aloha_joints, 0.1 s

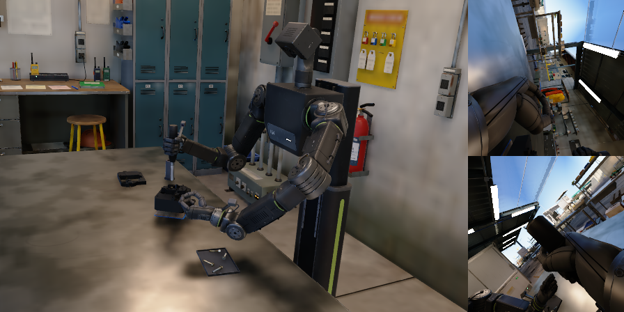R joints 12 19 -2 105 105 -59 19, 484 -90 269, -25 96 7, 96 24 15, 0, tips 31 54 86, 16 29 61, 5 27 61, -7 23 58, -18 23 58. L joints 64 44 -116 91 -93 -61 -76, 533 104 166, 19 -84 51, -97 -7 25, 0, tips 15 -33 87, 17 -43 88, 5 -36 59, -8 -34 53, -18 -33 48. Torso joints 713. Base. Camera 1020 1390 699, -43 -86 -28, -90 43 6
[1.111, 0.772, -2.029, 1.581, -1.621, -1.062, -1.329, 0.00, 0.015, -0.033, 0.087, 0.017, -0.043, 0.088, 0.005, -0.036, 0.059, -0.008, -0.034, 0.053, -0.018, -0.033, 0.048, 0.206, 0.324, -0.040, 1.825, 1.837, -1.038, 0.332, 0.00, 0.031, 0.054, 0.086, 0.016, 0.029, 0.061, 0.005, 0.027, 0.061, -0.007, 0.023, 0.058, -0.018, 0.023, 0.058, 0.713, 0.000, 0.000, 0.000]

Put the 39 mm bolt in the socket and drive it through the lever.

[1.063, 0.773, -1.990, 1.613, -1.555, -1.118, -1.226, 0.01, 0.014, -0.029, 0.090, 0.015, -0.050, 0.091, 0.005, -0.036, 0.062, -0.008, -0.034, 0.055, -0.018, -0.033, 0.050, 0.207, 0.327, -0.041, 1.829, 1.833, -1.037, 0.335, 0.00, 0.028, 0.063, 0.080, 0.018, 0.038, 0.042, 0.004, 0.038, 0.046, -0.008, 0.036, 0.041, -0.019, 0.034, 0.037, 0.713, 0.000, 0.000, 0.000]
